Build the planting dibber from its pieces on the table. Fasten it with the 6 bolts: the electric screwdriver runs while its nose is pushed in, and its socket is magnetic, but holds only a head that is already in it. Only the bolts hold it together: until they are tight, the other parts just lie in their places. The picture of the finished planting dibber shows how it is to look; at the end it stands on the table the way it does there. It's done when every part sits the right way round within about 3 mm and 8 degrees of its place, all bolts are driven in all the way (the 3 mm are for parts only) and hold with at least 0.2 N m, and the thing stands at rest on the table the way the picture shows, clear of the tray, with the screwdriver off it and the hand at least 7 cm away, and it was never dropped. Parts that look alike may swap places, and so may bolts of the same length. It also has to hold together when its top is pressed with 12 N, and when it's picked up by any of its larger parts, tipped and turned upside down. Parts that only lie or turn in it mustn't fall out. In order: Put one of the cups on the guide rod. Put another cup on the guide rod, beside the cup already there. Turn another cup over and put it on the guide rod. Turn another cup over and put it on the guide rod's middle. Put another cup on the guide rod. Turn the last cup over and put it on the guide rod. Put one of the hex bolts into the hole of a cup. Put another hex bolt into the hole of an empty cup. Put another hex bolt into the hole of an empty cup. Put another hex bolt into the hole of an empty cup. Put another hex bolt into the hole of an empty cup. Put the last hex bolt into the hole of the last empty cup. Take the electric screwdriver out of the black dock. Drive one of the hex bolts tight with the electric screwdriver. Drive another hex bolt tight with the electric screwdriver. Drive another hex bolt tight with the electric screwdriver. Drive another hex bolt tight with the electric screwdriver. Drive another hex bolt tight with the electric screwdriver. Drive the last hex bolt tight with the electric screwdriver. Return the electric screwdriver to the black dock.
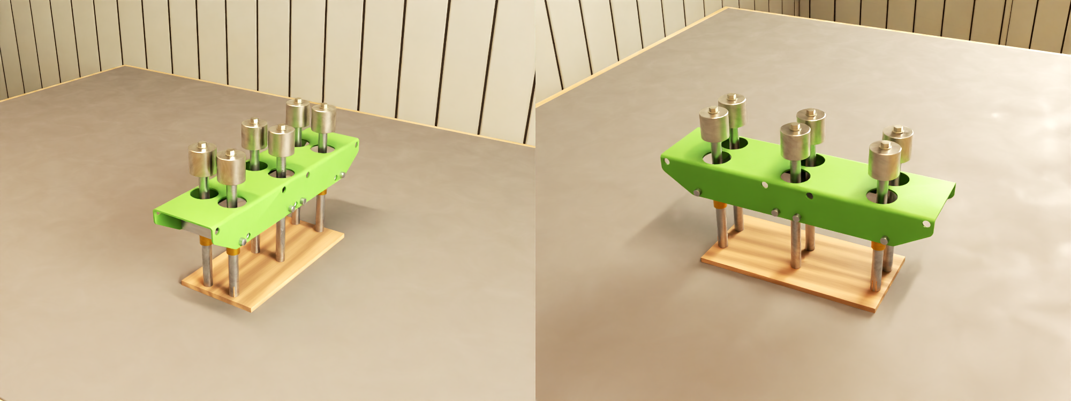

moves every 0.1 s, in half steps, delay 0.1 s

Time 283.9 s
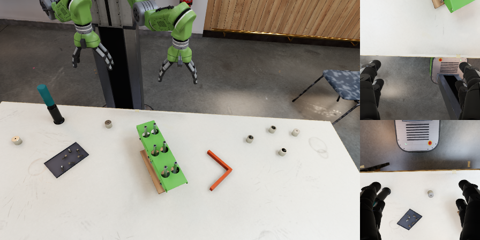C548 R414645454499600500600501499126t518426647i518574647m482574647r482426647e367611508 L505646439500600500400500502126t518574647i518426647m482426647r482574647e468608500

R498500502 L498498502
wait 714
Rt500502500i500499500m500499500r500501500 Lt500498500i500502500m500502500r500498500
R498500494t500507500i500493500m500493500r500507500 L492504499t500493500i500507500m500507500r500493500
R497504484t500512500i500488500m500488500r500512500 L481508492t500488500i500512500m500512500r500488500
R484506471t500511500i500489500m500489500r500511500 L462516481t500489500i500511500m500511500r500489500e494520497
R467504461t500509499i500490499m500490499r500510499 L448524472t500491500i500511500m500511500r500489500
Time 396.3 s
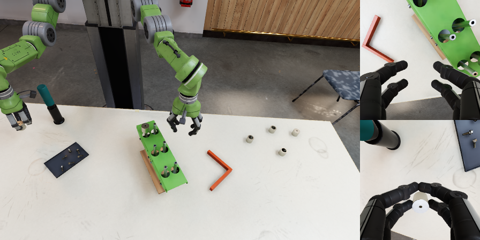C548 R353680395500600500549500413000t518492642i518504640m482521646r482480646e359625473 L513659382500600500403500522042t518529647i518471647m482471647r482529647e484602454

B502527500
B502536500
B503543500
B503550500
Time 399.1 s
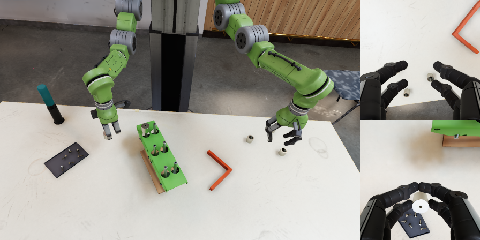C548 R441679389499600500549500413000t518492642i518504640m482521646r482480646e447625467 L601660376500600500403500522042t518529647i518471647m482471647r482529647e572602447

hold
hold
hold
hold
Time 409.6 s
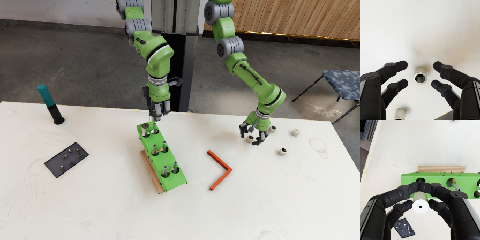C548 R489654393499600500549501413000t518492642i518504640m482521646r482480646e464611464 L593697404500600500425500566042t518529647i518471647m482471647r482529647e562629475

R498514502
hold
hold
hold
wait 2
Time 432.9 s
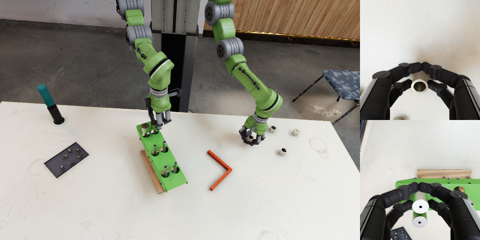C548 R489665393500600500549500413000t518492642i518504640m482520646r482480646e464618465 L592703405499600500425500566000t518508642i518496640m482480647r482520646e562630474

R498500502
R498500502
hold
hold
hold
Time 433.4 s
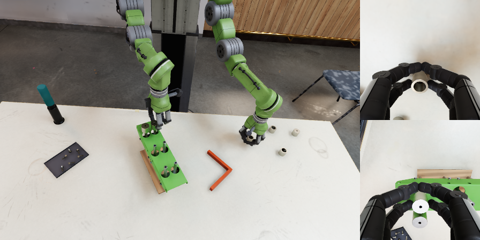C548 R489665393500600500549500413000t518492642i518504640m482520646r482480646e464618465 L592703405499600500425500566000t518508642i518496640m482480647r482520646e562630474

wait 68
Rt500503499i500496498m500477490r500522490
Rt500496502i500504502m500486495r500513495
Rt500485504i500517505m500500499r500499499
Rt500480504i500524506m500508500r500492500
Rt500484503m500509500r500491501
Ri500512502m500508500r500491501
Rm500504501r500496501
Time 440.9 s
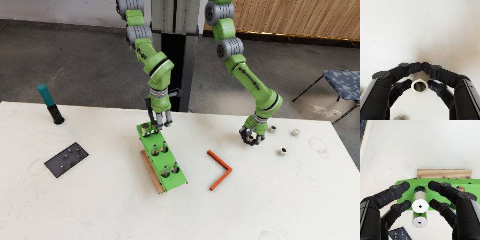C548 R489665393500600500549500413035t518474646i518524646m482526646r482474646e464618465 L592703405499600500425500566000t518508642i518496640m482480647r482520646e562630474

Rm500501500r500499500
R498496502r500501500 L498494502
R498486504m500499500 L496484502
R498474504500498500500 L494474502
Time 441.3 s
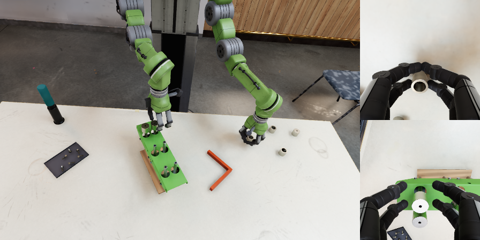C548 R489665393500600500549500413041t518471647i518529646m482530646r482470647e464618465 L592703405499600500425500566000t518508642i518496640m482480647r482520646e562630474

R498464504500494500500 L486462501498504496500
R498458504500480500500 L472456500495510492500
R498458502500450500500 L456456498491522485500
R496464500500426500500 L444458499486536475500
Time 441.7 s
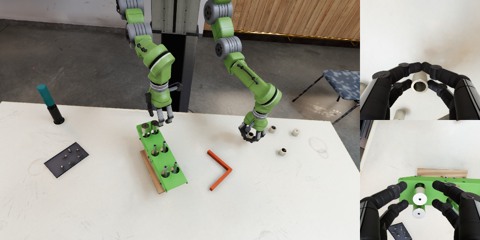C548 R489658393500600500555500416041t518471647i518529646m482529647r482471647e464615465 L590696404502600498427503568000t518508642i518496640m482480647r482520646e560629477

R496468500500414500500 L440460501483548465500
R498472500500410500500 L440462503482554457500
R500472500500410502500 L440466501484554455500
R502474500500410502500e502460498 L438466499486554453500
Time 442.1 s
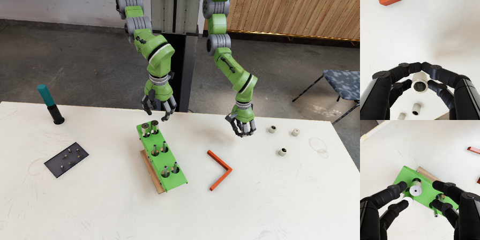C548 R489651393500600500592500462041t518471647i518529646m482529647r482471647e464608464 L579688404523596482456526586000t518508642i518496640m482480646r482520646e551633490

R502474502500408500500 L436464499488554451500e487516557
R500474502500410500500 L436464499490552449500
R500474502500410500500 L434468501494550446500
R502470500500410500500 L434466498495548444500
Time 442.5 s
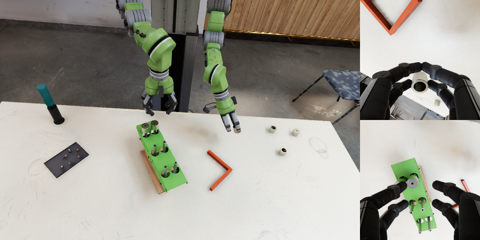C548 R490646393499600499596501528041t518471647i518529646m482529647r482471647e465601464 L566680403544581461505541591000t518508642i518496640m482480646r482520646e548637503

R502472500500410500500 L435468495495544442500
R502472500500410500500 L439468495495542440500
R504474500500410500500 L438470497497540438500
R506474500500410500500e503480494 L436470499499536436500
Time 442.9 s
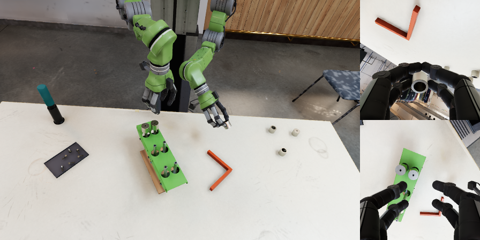C548 R490640393500600499558501581041t518471647i518529646m482529647r482471647e465594464 L553672401557557441550532580000t518508642i518496640m482480646r482520646e549638508

R504476500500410500500e505490492 L434468498497532434500
R504476500500410500500e505494492 L434466498496528432500e489504483
R506474500500408500500 L432466500496524430500
R508474501500408500500e505484494 L434466501496520430500
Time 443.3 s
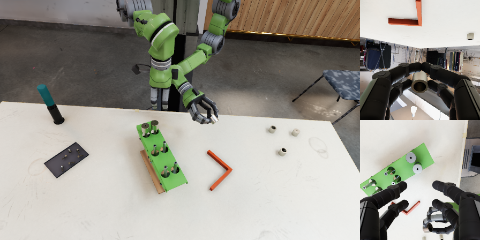C548 R492635392500600499496501600041t518471647i518529646m482529647r482471647e466591463 L539665399562527426577501564000t518508642i518496640m482480646r482520646e548640506

R508474503500410500500e505492494 L434470503494516430500
R508474501500410500500e505490494 L434470501492512430500e470502472
R510472499500410500500e507486491 L432470498492506430500
R510474497500410500500e507486489 L431470494490502431500e453492460
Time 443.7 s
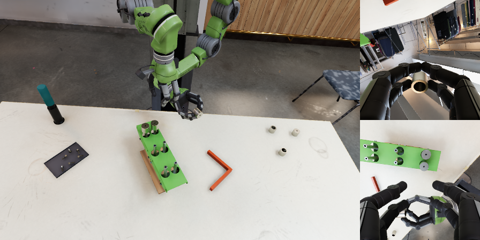C548 R493630392500600500434500575041t518471647i518529646m482529647r482471647e467588461 L524656399557492418574462556000t518508642i518496640m482480646r482520646e542641501

R512480497500410500500e509488489 L433468494488498433500
R516480495500410500500 L435462495487496441500
R520490494500410500500e511490489 L442464497488496457500e459488465
R524494494500412498500e513500487 L450466498492496473500
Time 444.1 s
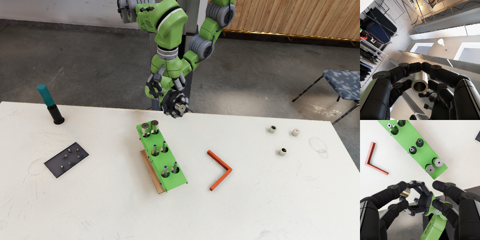C548 R496626391500600500402500518041t518471647i518529646m482529647r482471647e469584459 L509649398546460421548436560000t518508642i518496640m482480646r482520646e533641493

R522508496500418498500 L464474499495498484500
R516516499498430500500 L478484500
R508518501498456500500 L490490501
R504516502500478500500 L498496502500500500500
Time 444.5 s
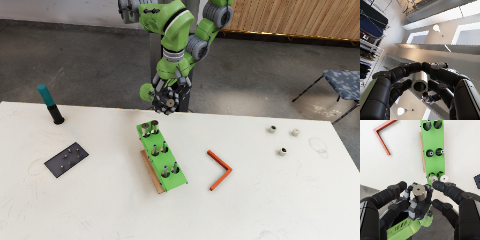C548 R500627389500600501409500460041t518471647i518529646m482529647r482471647e471584458 L500643397541450424538433564000t518508642i518496640m482480646r482520646e527639489

R502510502 L500498502
hold
hold
hold
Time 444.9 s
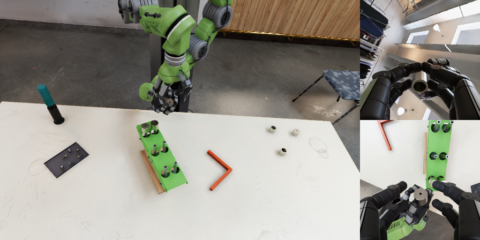C548 R500629389500600501413500451041t518471647i518529646m482529647r482471647e471585458 L500643397541450424538433564000t518508642i518496640m482480646r482520646e527639489

hold
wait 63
R500504504500498500500
R500512504500496498500
R500522504498494498500
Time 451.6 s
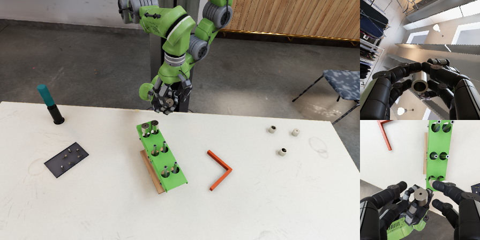C548 R501630389500600501413501450041t518471647i518529646m482529647r482471647e471585458 L500643397541451424538433564000t518508642i518496640m482480646r482520646e527639489

R500526502
R500526502500498500500
R500518502500498500500t500501500i500499500m500499500r500501500
R498512502t500507500i500494500m500493500r500507500
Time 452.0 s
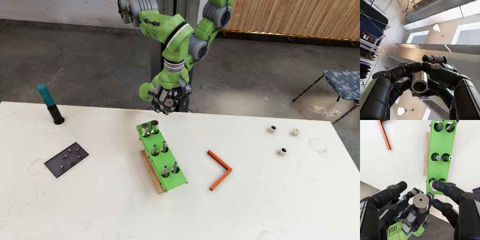C548 R501636389501600500415501448041t518471647i518529646m482529647r482471647e471589459 L500643397541451424538433564000t518508642i518496640m482480646r482520646e527639489

Rt500512500i500488500m500488500r500512500
R500500500t500512500i500488500m500488500r500512500
Rt500501500i500498500m500498500r500502500
R500498502t500503498i500495498m500492497r500508497
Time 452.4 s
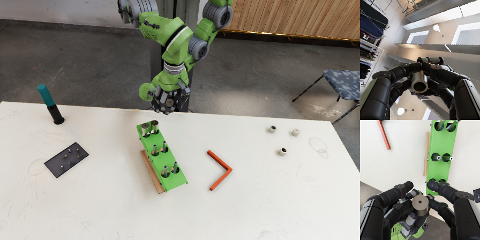C548 R500637389501600500415501448019t518483647i518518647m482521647r482479648e471590459 L500643397541451424538433564000t518508642i518496640m482480646r482520646e527639489

Rt500508496i500487494m500483493r500518493
Rt500516493i500478490m500474488r500526488
hold
Rt500506497i500491496
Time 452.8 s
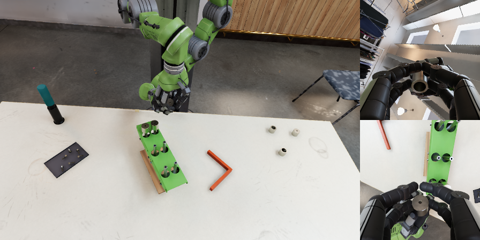C548 R500637389501600500415501448000t518492642i518505640m482520646r482480646e471590459 L500643397541451424538433564000t518508642i518496640m482480646r482520646e527639489

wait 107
Lt500500499i500501500m500519492r500481493
Lt500510503i500488504m500506497r500495498
Lt500519504i500477506m500494500r500506500
Lt500519504i500477506m500491500r500509501
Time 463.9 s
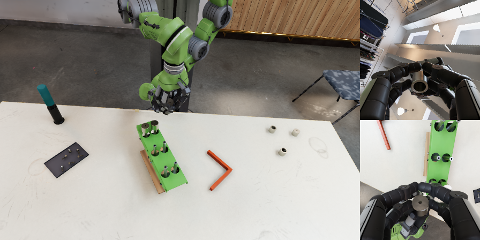C548 R500637389501600500415501448000t518492642i518504640m482520646r482480646e471590459 L500643397541451424538433564006t518513643i518491642m482479646r482521646e527639489

Lt500512502m500491500r500509500
Li500493501m500494500r500506500
Lm500498500r500502500
hold
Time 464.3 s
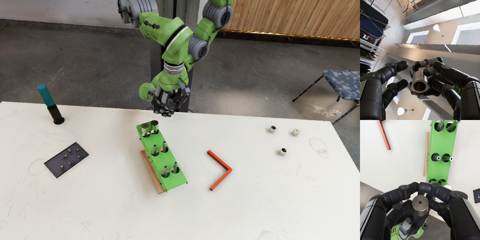C548 R500637389501600500415501448000t518492642i518504640m482520646r482480646e471590459 L500643397541451424538433564041t518529646i518472647m482470646r482530646e527639489

L499504508m500501500
L497512516r500499500
L506514520500498500500
L522512518502496502500
L544510516506490503500
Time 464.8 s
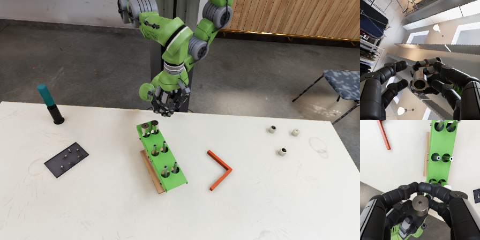C548 R500637389501600500415501448000t518492642i518504640m482520646r482480646e471590459 L500645400542451424537433564042t518529646i518471647m482471646r482529646e527639490

L564512517508484505500
L582514519515474509500
L592518522521462512500
R502494496 L596524524525456516500
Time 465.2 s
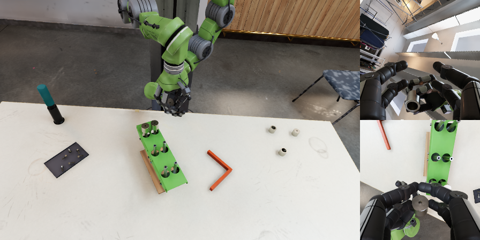C548 R500637389501600500415501448000t518492642i518504640m482520646r482480646e471590459 L513648403552458426533430563042t518529646i518471647m482471646r482529646e533641494

R507490487 L594528524528454520500
R512484477 L595530526530454522500
R518482470498502500500 L597530530530454524500
R513488463490512505500 L597532534528454528500
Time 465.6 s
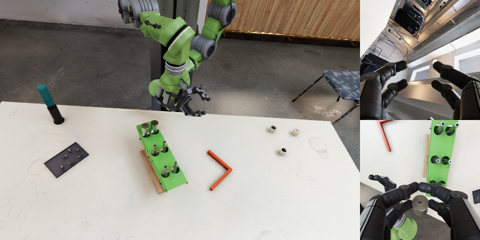C548 R502635386501600500415501448000t518492642i518504640m482520646r482480646e472588455 L534654408578480440523421557042t518529646i518471647m482471646r482529646e538641496

R506500457481522510500 L593532534529454530500
R502510450471532512500 L589532537529454534500
R497518444461540515500 L587532537527456536500
R493522442453546514500 L589534537523458540500
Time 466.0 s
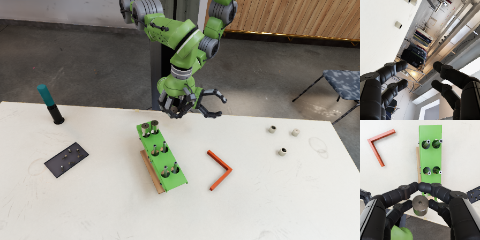C548 R504635376494599489408490461000t518492642i518504640m482520646r482480646e476589451 L555662416594509467524415546042t518529646i518471647m482471646r482529646e541640497

R491524443449546512500 L590536539522458542500
R489524445447544508500 L585536535520460545500
R488526447446544504500 L581534529518462547500
R488528449444542501500 L575534528512466551500
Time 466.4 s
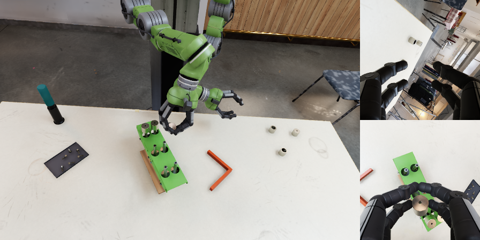C548 R502640362477589461403474500000t518492642i518504640m482520646r482480646e480599453 L575671424591540499537417541042t518529646i518471647m482471646r482529646e544639497

R490528449440538499500 L570534526508468553500
R490528453438536497500 L570532522502470554500
R489524459437532495500 L572530518497472554500
R489524467445524495500 L569528512491474555500
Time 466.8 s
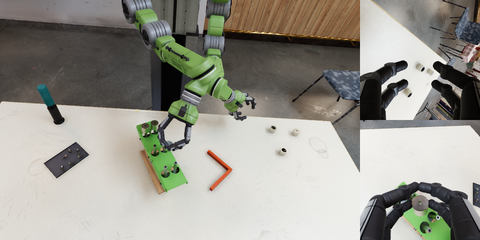C548 R499646350462568437409483537000t518492642i518504640m482520646r482480646e483609454 L590680430567571523557432547042t518529646i518471647m482471646r482529646e548637494

R492528477457518494500 L567526506484476553500
R495526486473510494500 L570522496476478552500
R496524496 L573520490470480551500
R496514502496500500500 L579518485467484543500
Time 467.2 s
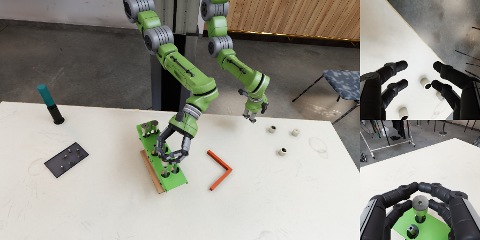C548 R498651344454549426415500553000t518492642i518504640m482520646r482480646e485613454 L604688431528593522568464564042t518529646i518471647m482471646r482529646e556635488

L583516485469486533500
R498498502 L576516492476490520500
R498498502 L558516499487496509500
L534520501494500500500
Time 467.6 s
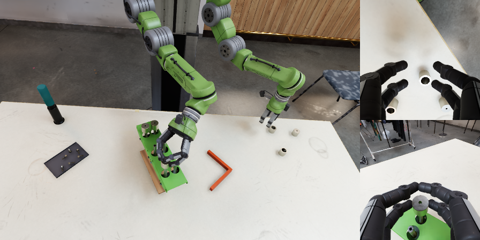C548 R498653343454547425415501553000t518492642i518504640m482520646r482480646e485614454 L621692427501600503566497575042t518529646i518471647m482471646r482529646e568633484

L512520501498500498500
L500514502
L498504502
hold
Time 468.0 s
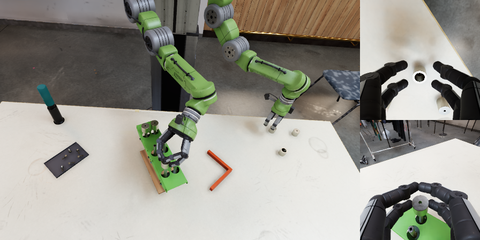C548 R497653343454547425415501553000t518492642i518504640m482520646r482480646e485614454 L626697427499600501565500576042t518529646i518471647m482471646r482529646e571633483

hold
hold
hold
hold
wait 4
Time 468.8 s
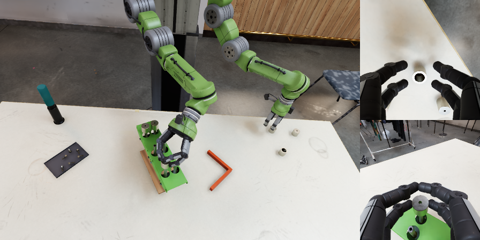C548 R497653343454547425415501553000t518492642i518504640m482520646r482480646e485614454 L626697427500600501566499576042t518529646i518471647m482471646r482529646e571633483

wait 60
R498500502 L498502502
R498508502 L498508502
R498516502 L496516500
R498526504 L496522500
R498528502 L498522502
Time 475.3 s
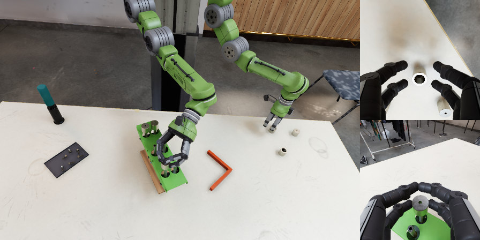C548 R497655343454547425415501553000t518492642i518504640m482520646r482480646e485614454 L625699427500600501566499575042t518529646i518471647m482471646r482529646e571634482

R498526502 L498516504
R496520504 L498508504t500495500i500505500m500504500r500495500
R496512504 L498504504t500490500i500511500m500510500r500490500
R497508506 Lt500488500i500512500m500511500r500488500
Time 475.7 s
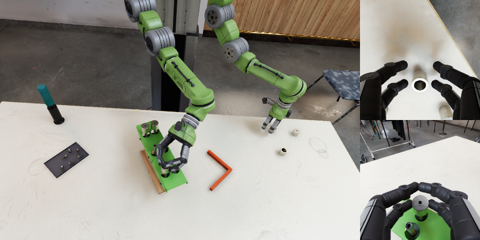C548 R498661343454547425415501553000t518492642i518504640m482520646r482480646e486613453 L625703427500600501566499575040t518528647i518472647m482472646r482528646e571634482

R496500504 Lt500490500i500511500m500511500r500489500
Lt500498499i500504498m500505498r500495498
Lt500495497i500510495m500513495r500487495
Lt500489494i500517491m500523490r500478490
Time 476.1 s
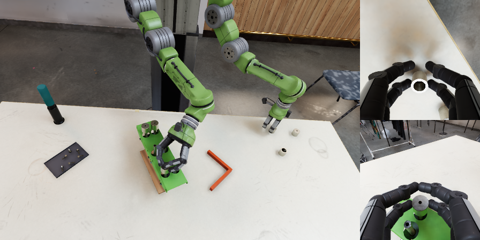C548 R497662344454547425415501553000t518492642i518504640m482520646r482480646e485614453 L625703427500600501566499576016t518516646i518484646m482478647r482521647e571634483

Lt500487494i500518491m500525489r500475489
Lt500492496i500512494
Lt500496498i500506497
hold
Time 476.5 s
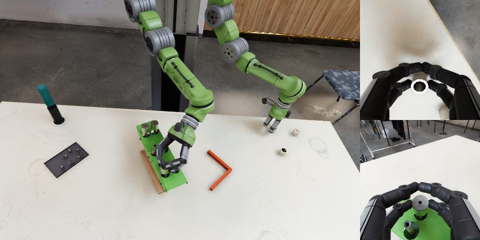C548 R497662343454547425415501553000t518492642i518504640m482520646r482480646e485614453 L625704427500600501566499576000t518508642i518496640m482480646r482520646e571635483

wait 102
Rt500499500i500501500m500482493r500518493
Rt500488503i500513504m500496498r500504498
Rt500480504i500523506m500507500r500493500
Rt500482504i500522506m500509501r500491501
Rm500509501r500491501
